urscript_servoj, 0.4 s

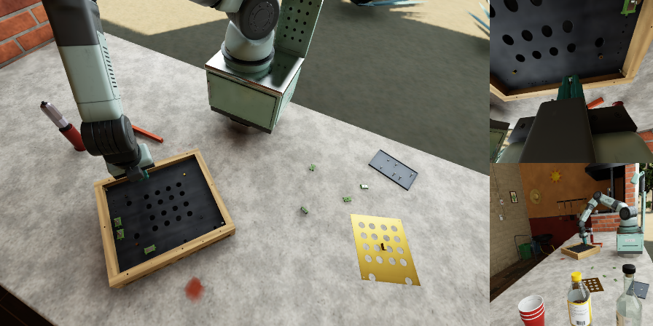R joints 38 59 39 106 -64 49 -11, 437 -138 82, -11 -16 -98, 80 -60 0, 6. Camera 604 231 644, -51 -19 -84, -44 89 6
servoj([0.6600, 1.0296, 0.6798, 1.8533, -1.1138, 0.8630, -0.1988])
rq_move(239)

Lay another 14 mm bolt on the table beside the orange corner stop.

servoj([0.7120, 1.0162, 0.7023, 1.8836, -1.1122, 0.8035, -0.2211])
rq_move(255)
